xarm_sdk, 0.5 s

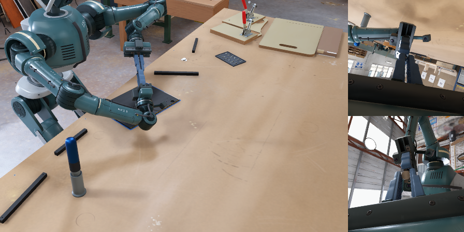R 459 -13 202, -56 66 50, -45 26 -85, 17. L 444 11 213, 57 -66 -48, 70 70 -14, 6. Base. Camera 1249 -1188 991, -39 72 -58, 87 48 2
right.set_servo_cartesian([459.3, -13.3, 202.3, -59.5, 8.7, 45.6])
right.set_gripper_position(134)
left.set_servo_cartesian([444.5, 11.3, 213.1, -163.8, 59.7, 149.5])
left.set_gripper_position(45)
base.move(0.0, 0.0, 0.0)

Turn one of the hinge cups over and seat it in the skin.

right.set_servo_cartesian([458.0, -12.7, 203.3, -59.5, 8.7, 45.6])
right.set_gripper_position(0)
left.set_servo_cartesian([446.3, 12.1, 212.1, -163.8, 59.7, 149.5])
left.set_gripper_position(3)
base.move(-0.1, 0.1, 0.0)
